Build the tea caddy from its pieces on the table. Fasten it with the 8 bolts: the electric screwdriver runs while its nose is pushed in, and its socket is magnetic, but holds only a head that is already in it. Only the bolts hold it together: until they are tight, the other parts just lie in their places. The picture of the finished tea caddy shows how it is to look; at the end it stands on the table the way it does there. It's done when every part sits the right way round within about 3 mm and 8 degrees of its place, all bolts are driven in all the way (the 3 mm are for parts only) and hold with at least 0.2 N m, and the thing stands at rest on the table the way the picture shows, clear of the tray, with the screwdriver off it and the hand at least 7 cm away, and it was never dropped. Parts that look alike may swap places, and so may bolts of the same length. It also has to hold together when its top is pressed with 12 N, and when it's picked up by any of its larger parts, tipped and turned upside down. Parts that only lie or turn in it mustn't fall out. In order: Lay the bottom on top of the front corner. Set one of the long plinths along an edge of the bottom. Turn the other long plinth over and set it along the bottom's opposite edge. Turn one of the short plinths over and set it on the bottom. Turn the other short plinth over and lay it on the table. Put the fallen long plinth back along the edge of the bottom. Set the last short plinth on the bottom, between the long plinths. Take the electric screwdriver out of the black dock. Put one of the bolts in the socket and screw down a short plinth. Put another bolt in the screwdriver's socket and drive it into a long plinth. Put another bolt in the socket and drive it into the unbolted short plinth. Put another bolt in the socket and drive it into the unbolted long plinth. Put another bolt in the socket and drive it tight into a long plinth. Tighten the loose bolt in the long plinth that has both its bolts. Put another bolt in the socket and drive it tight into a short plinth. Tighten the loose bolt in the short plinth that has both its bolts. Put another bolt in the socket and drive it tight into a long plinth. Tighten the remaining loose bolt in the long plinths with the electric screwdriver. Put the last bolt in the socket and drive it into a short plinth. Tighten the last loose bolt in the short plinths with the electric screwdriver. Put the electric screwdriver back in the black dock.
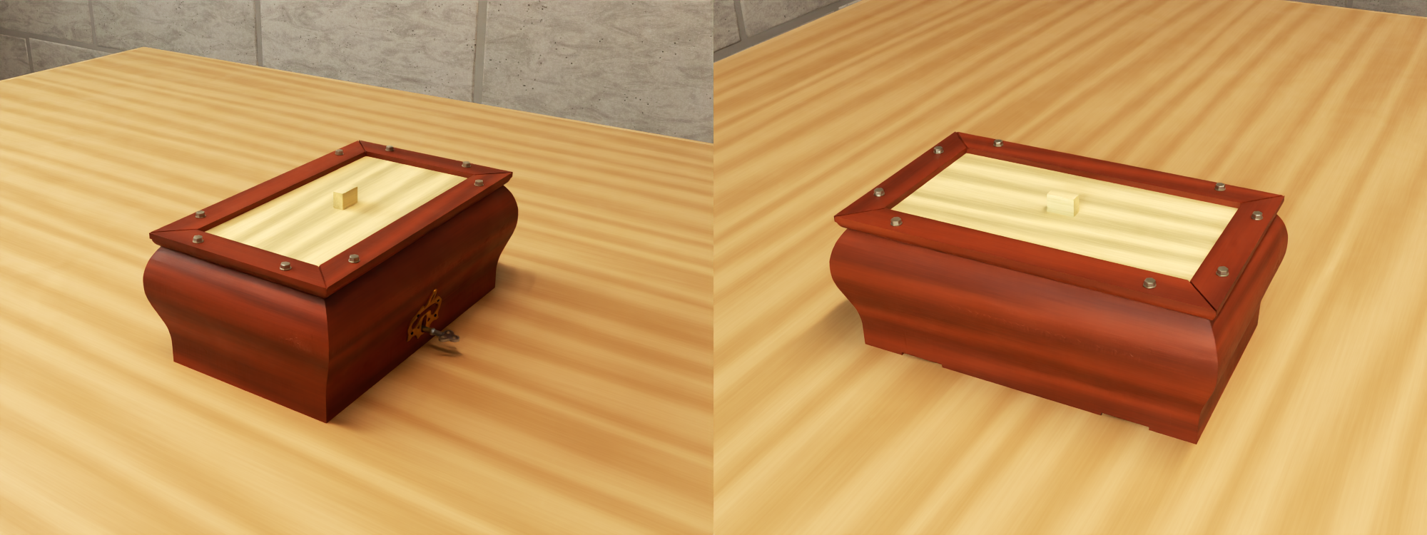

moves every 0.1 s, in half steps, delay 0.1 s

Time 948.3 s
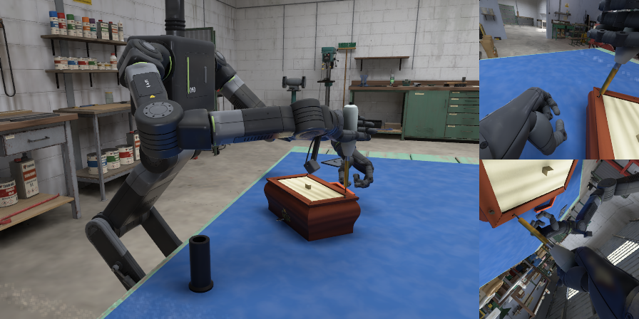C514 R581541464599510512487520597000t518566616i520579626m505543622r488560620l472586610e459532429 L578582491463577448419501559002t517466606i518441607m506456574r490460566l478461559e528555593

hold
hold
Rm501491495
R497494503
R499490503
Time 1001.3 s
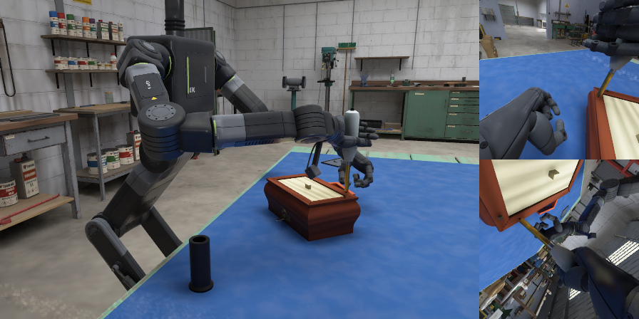C514 R581545463599511511487520597000t518567615i521580626m504542621r488559620l472581609e460533430 L578582491463577448419501559002t517466606i518441607m506456574r490460566l478461559e528555592

hold
hold
Rl500499500
hold
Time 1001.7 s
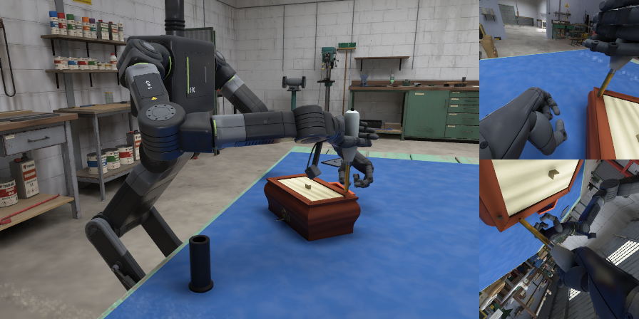C514 R581545463599511511487520597000t518567615i521580626m504542621r488559620l472580609e460533430 L578582491463577448419501559002t517466606i518441607m506456574r490460566l478461559e528555592

hold
Rl501499500
hold
hold
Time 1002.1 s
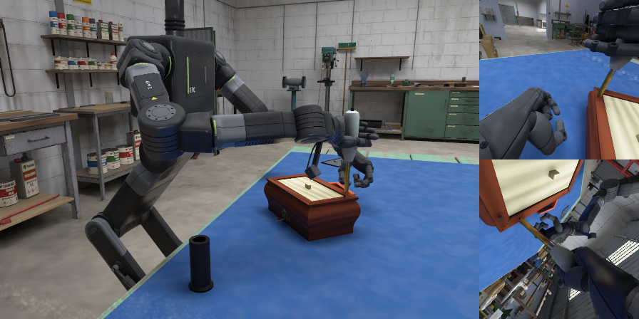C514 R581545463599511511487520597000t518567615i521580626m504542621r488559620l472579609e460533430 L578582491463577448419501559002t517466606i518441607m506456574r490460566l478461559e528555592

hold
hold
hold
hold
